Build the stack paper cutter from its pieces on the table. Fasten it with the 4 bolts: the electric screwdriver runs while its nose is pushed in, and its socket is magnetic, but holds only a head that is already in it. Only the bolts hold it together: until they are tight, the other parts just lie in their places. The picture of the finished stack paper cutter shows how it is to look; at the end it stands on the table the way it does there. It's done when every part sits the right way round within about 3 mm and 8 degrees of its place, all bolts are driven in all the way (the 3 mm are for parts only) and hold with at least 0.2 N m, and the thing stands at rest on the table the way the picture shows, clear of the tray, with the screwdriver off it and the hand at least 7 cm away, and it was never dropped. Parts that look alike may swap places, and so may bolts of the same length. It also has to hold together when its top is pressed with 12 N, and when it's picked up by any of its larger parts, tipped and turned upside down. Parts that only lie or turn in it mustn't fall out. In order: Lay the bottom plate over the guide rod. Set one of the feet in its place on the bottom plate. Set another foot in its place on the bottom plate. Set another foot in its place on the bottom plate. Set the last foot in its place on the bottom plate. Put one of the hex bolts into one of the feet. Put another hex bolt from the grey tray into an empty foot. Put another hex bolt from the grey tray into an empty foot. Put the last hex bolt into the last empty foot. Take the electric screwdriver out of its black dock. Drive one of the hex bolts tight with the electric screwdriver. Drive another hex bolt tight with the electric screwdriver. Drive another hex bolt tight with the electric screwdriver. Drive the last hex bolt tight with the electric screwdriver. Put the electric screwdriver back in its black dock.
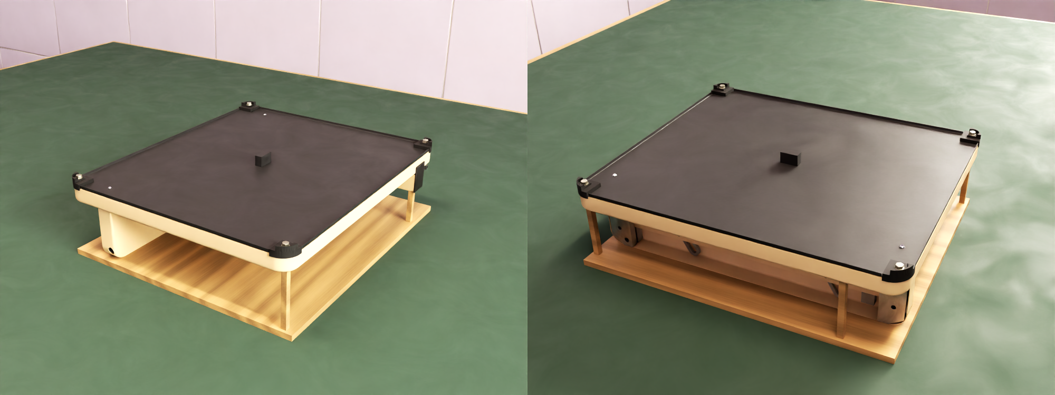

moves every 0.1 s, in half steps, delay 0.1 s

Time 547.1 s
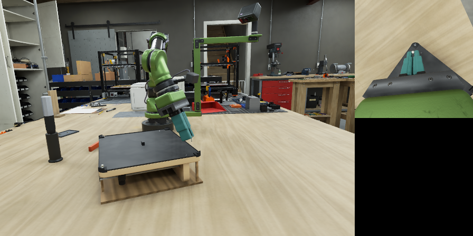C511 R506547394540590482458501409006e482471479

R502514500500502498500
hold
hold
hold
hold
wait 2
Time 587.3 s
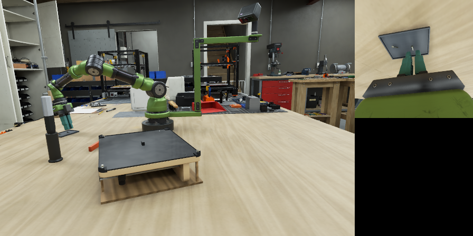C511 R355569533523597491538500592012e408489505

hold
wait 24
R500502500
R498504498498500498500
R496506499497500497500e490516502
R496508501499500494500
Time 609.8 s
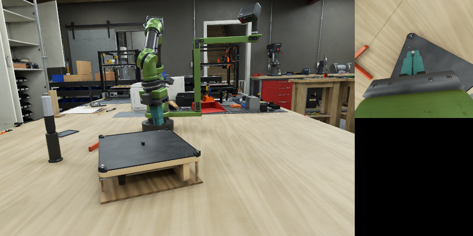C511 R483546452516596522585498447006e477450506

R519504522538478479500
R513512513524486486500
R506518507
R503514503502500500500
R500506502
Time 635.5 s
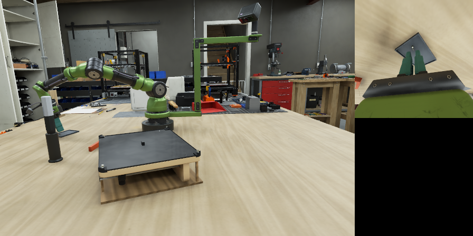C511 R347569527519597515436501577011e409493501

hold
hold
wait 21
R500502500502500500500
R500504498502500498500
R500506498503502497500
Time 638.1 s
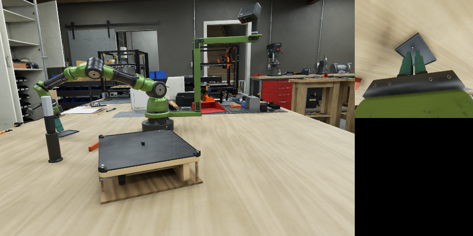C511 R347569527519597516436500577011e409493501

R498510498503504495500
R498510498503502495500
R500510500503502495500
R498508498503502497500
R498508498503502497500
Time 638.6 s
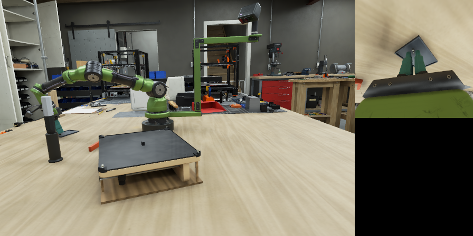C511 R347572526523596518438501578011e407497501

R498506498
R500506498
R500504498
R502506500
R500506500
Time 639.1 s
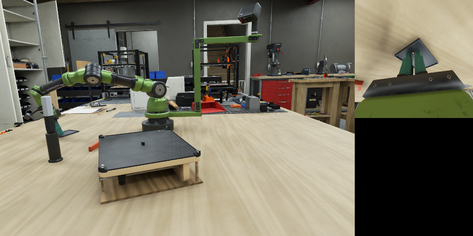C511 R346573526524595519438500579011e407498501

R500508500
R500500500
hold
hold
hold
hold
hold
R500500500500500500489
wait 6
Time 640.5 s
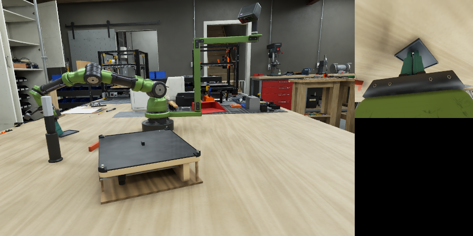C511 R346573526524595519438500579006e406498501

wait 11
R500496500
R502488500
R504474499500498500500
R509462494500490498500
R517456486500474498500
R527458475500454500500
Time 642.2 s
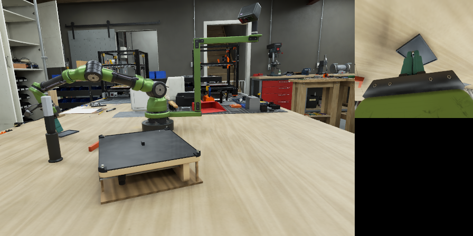C511 R348567525523595520434501575006e410493500

R534462470502440500500
R537464467502436500500
R539464464500434500500
R539464462500434500500
R539464462502434498500
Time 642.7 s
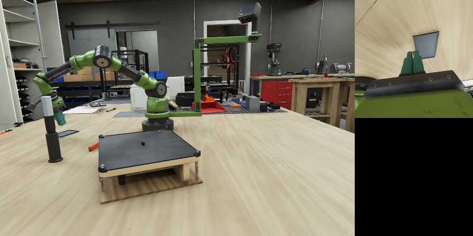C511 R357557517508595529404500528006e428476492

R537464463502434498500
R538468460500434500500
R540472458500434500500
R541476456500434500500
R543478455500434498500
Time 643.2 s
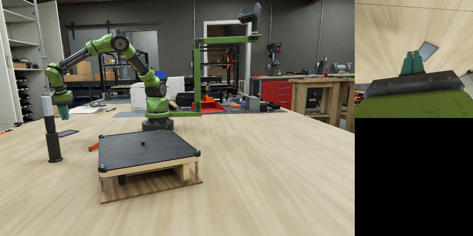C511 R367548506490595529405500467006e446461495

R543482455500436498500
R545488457500436500500
R547494454500434500500
R546498450500434500500
R546500448500434500500
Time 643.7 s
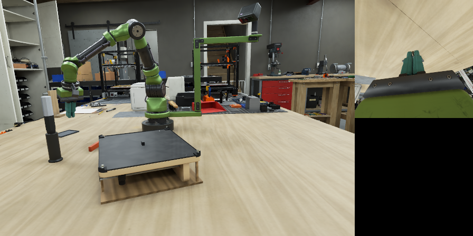C511 R378545495476595520437500423006e457452504

R546500448500434500500
R546500448500434498500
R547500446500434498500
R549500446500434500500
R549500448500434500500
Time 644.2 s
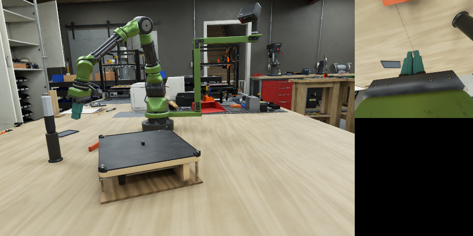C511 R390545481469595502493500400006e463447515

R550500450500434500500
R552498449500436498500
R552498449500436498500
R552500449500434500500
R552502449500432500500
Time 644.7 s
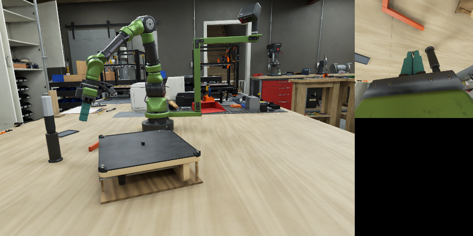C511 R405544466475595483556500417006e465445522

R552502451500434500500
R552502451500434500500
R554502451500432500500
R556502450500432498500
R557504452500434498500
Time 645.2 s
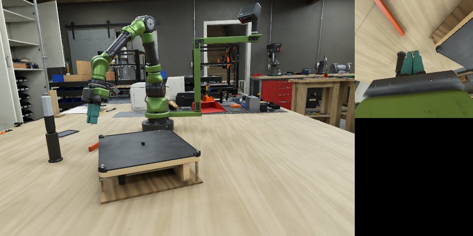C511 R418545454487595472591500460006e464445521

R555506454498434500500
R557506454498432500500
R559506454500432500500
R558508456500432500500
R556510458500434500500
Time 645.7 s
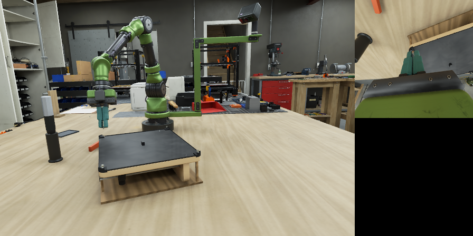C511 R435547441508595471597500526006e461448513

R554510459500434500500
R549510462500440500500
R538516469498454498500
R524520478498470498500
R510518490500486500500
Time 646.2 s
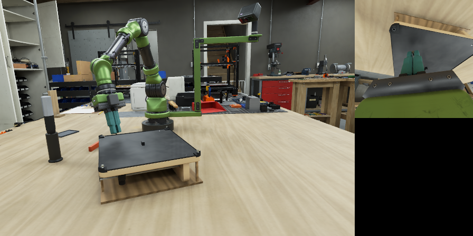C511 R447550431522595478571500570006e458452503

R502514498
hold
hold
hold
hold
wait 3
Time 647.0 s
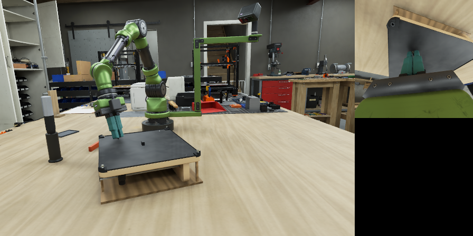C511 R448552430523595479569500573006e457453502

R500502500
R500504500
R500506500
hold
R500504502
hold
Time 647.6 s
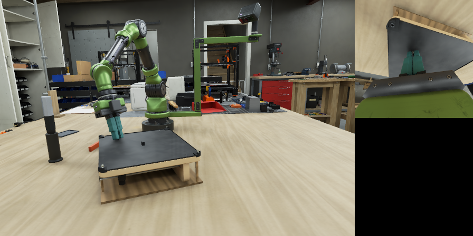C511 R448553430523595479569500573006e457453502

R500504500
R500506500
R500500500
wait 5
R500500500500500500515
R500500500500500500505
hold
hold
hold
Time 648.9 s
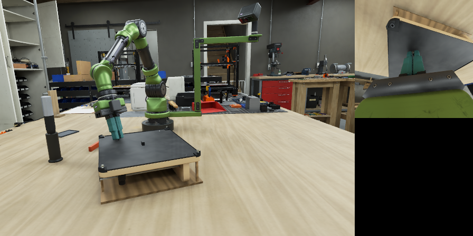C511 R448553431523595479569500573011e457453502

R502494500
R502488500
R502484498
R503484497
R503488497
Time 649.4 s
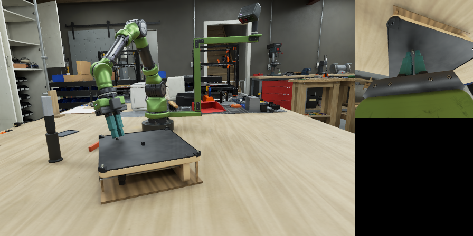C511 R448551430523595479569500573011e458453503

R502492500
R502496500
hold
hold
hold
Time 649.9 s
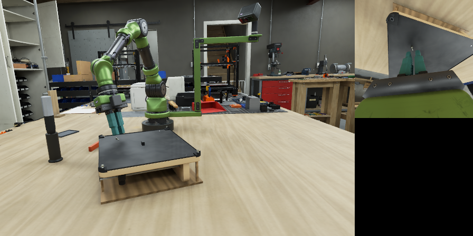C511 R449549430523595479569500573011e458452503

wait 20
R500500500498500498500
R498502500495500495500
R496502501490500490500
R496504501484500483500
R497504503479500478500
R497506503476500475500
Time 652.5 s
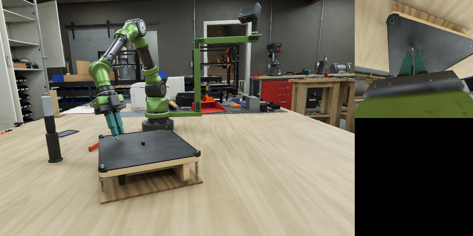C511 R448550430531590470569500573011e454452506

R497504503475500473500
R498504500475500473500
R498502500476500475500
R498502502476500475500
R498500502479500478500
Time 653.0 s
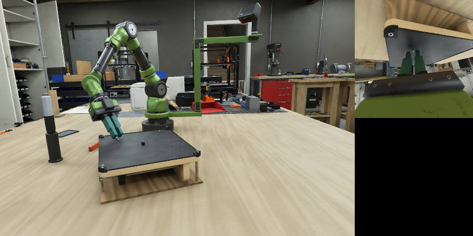C511 R448551431549574453569500572011e444454507

R498500500484500485500
R498500498490500490500
R500500500
hold
hold
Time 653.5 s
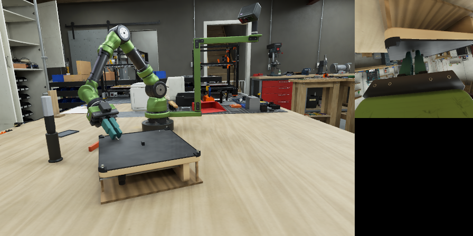C511 R447551431558560445569500572011e437458508

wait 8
R500502500
R500504500
R500504500
R500504500
R500506500
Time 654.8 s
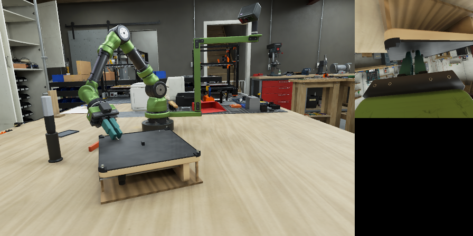C511 R447551431558560445569500572011e437458508

R502506500
R500500500
hold
hold
hold
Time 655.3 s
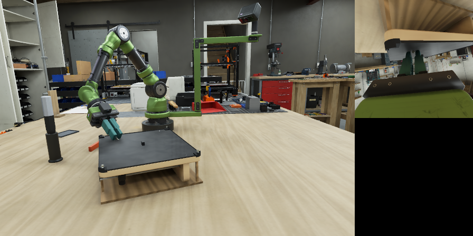C511 R447552431558560445569500572011e437458508

hold
hold
R500500500500500500489
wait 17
R500494500
R500486500
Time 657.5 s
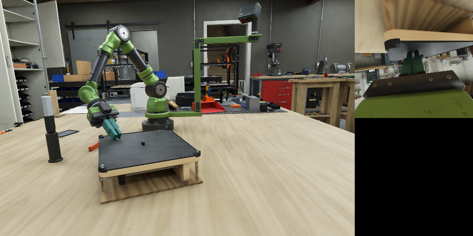C511 R447552431558560445569500572006e437458508

R500478500503498503500
R498472502508498508500
R495478505519494520500
R490492509530490534500
R486502511537488543500
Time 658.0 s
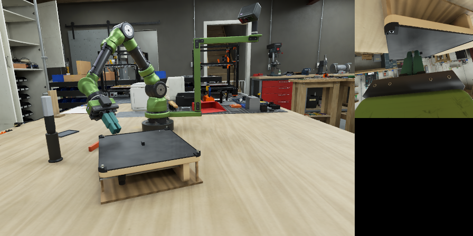C511 R447546431554568450568500574006e443454510

R482504512538488549500
R480504513538488551500
R478504513537488553500
R478502513537488553500
R479500515535488554500
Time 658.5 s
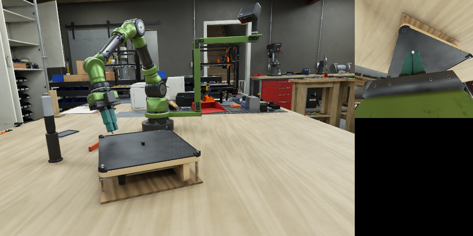C511 R442547435516598486557502582006e458452504

R476498514533488556500
R476496512533486556500
R479498509531488552500
R481500508525488548500
R487506505516492535500
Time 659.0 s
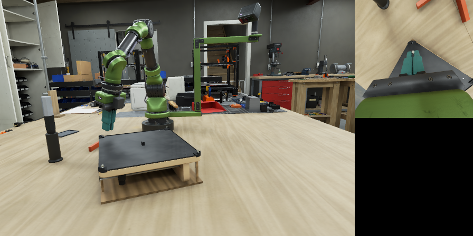C511 R437546437472595512548502588006e467455497

R494516501508496517500
R498518500
hold
hold
hold
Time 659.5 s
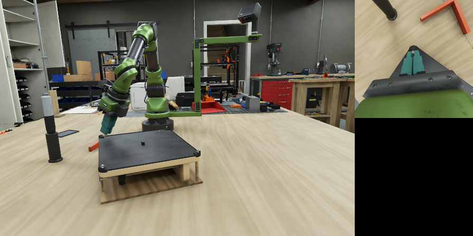C511 R435549438457589518544503590006e470457493

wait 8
R497502503
R487506505
R481510508
R487510507
R495504503
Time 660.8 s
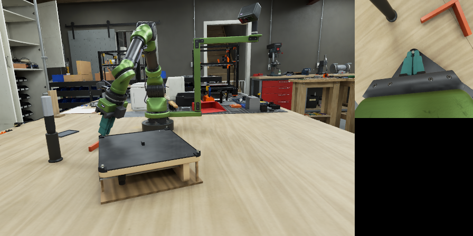C511 R432551439457589518544503590006e469457493

hold
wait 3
R500502498
R500506500
R502510500
hold
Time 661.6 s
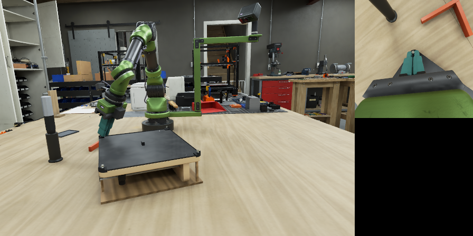C511 R432551439457589518544503590006e469457493

hold
R500500500
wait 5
R500504500
hold
hold
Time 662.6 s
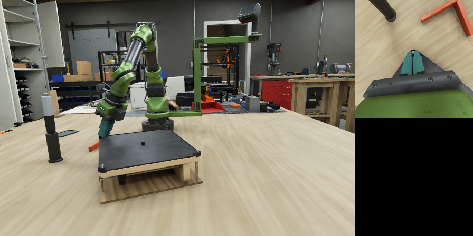C511 R432553439457589518544503590006e469458492

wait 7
R500500500500500500515
R500500500500500500508
hold
hold
hold
hold
hold
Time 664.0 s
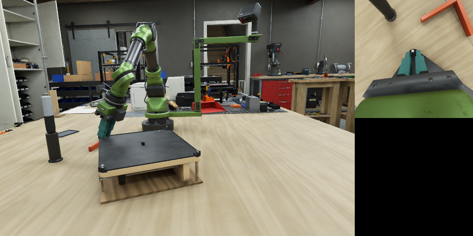C511 R432553439457589518544503590014e469458492

hold
hold
hold
hold
hold
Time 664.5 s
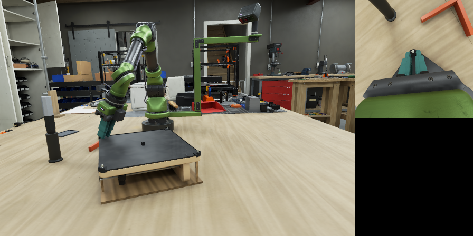C511 R432553439457589518544503590014e469458492

hold
hold
hold
hold
hold
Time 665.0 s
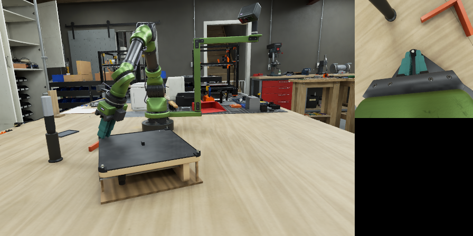C511 R432553439457589518544503590014e469458492

hold
hold
hold
hold
hold
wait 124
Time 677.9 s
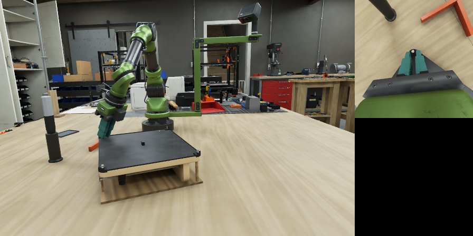C511 R432553439457589518544503590014e469458492

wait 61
R498498500
R498492500
R496480501500500502500
R490468500501500504500
R475460498504498509540
R448458498510492518500
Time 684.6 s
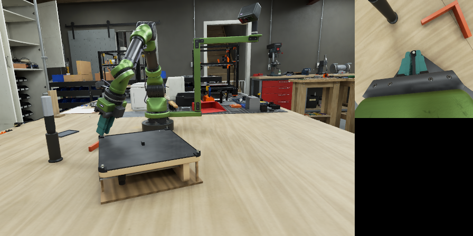C511 R431549439456588518544503590014e469457494

R423460495515490527500
R408462494518488533500
R404462493516488535500
R408464492514488536500
R421468494512490532500
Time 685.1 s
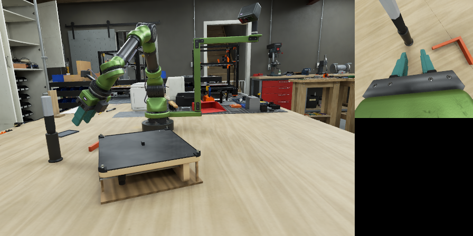C511 R409537438432570524534501594049e469461489

R443476495509492522500
R467484497505496513500
R485492497501498506500
R496498499
hold
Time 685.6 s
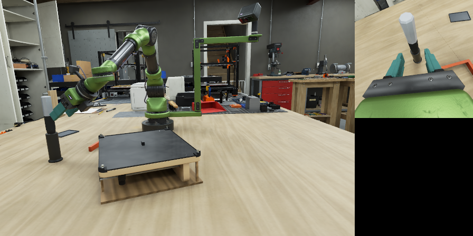C511 R398533437422558524529500596054e469462486

hold
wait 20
R495502503500494502500
R489506507500484502500
R480512513500472500500
R473516516500460500500
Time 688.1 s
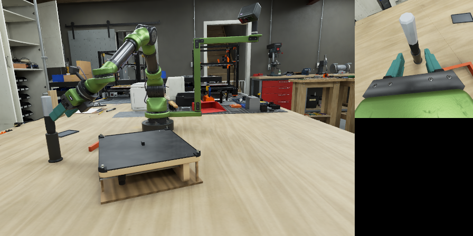C511 R397533438420557520524500597054e469461488

R471520517500460500500
R474520512500468500500
R475520506500480500500
R476518501500490500500
R476518501
